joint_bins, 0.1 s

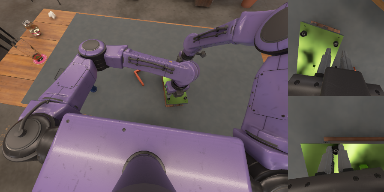R joints 123 2 15 86 -9 -46 -78, 551 -167 87, 0 0 -100, -92 -38 0, 15. L joints 83 2 88 101 -63 -109 -26, 338 -108 144, 1 0 -100, -34 94 0, 25. Torso joints 742. Base. Camera 105 8 672, 36 5 -93, 14 -99 0

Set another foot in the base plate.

128 128 128 128 128 128 128 78 128 128 128 128 128 128 128 67 128 128 128 128
